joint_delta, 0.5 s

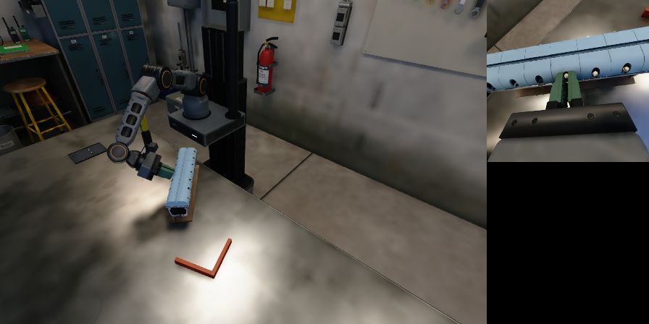R joints -23 59 68 54 86 46, 479 345 856, -59 62 -51, 71 70 4, 6. Torso joints 430. Base. Camera 835 1017 1476, -60 -51 -62, -66 75 2

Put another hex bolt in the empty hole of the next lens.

R500503497502504502515 B500500500
